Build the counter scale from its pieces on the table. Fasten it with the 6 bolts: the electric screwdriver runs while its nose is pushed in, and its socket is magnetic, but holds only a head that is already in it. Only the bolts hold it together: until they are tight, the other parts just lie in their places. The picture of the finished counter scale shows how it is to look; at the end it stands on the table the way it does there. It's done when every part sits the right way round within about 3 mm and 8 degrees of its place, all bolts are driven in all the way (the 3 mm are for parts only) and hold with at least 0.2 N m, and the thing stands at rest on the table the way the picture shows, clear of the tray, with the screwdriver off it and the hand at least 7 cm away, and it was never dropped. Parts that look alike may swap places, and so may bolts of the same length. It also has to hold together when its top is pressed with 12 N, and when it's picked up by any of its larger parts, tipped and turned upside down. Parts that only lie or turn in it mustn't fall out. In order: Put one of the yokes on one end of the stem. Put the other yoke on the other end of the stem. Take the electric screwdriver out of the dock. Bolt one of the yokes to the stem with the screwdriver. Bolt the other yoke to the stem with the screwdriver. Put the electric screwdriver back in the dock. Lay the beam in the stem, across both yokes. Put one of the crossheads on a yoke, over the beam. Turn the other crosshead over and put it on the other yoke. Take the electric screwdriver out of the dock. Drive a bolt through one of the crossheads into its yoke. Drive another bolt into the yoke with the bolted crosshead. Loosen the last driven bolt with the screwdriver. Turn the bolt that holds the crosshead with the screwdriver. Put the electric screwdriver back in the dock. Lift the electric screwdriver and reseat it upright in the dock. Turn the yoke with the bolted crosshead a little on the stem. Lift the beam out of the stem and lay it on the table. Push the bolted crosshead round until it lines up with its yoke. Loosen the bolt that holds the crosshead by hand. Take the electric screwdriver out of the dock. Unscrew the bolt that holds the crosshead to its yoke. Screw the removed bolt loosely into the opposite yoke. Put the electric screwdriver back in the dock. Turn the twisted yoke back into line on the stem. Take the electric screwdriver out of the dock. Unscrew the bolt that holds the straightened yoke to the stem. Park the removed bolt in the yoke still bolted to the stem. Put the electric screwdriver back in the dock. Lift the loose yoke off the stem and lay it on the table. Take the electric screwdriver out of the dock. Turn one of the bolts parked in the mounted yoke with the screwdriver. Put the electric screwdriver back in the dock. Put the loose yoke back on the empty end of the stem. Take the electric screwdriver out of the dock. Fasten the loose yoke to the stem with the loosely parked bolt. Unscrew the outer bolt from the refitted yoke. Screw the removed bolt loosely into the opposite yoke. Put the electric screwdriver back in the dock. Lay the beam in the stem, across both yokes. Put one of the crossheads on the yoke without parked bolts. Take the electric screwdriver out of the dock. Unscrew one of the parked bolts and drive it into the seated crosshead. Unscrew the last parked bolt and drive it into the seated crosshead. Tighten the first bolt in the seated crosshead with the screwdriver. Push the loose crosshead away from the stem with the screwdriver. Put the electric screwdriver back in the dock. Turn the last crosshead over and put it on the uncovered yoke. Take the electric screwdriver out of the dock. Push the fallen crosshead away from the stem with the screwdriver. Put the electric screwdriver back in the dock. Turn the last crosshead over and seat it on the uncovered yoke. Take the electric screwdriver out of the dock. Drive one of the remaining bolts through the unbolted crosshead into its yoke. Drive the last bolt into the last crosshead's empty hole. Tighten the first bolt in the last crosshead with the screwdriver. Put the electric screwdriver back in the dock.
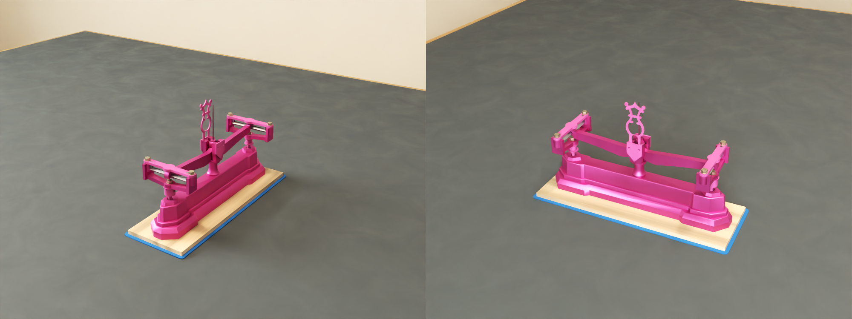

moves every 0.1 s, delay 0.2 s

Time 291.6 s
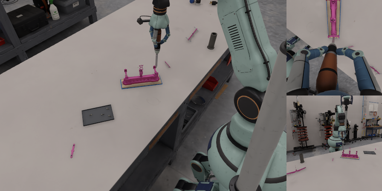C546 R515653481498600497534504594021t500473645i512506642m486507642e556557413

Rt498529484
Rt498529484
Rt499529484
Rt499529485
Rt499529485
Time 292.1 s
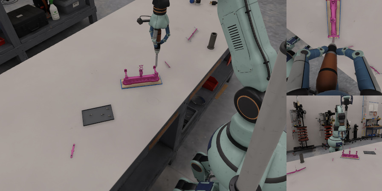C546 R515653481498600497534503594021t500473645i512506642m486507642e556557413

Rt498529484
Rt498529484
Rt499529484
Rt499529485
Rt499529485
Rt499529484
Rt499529484
Rt499529484
Rt499529485
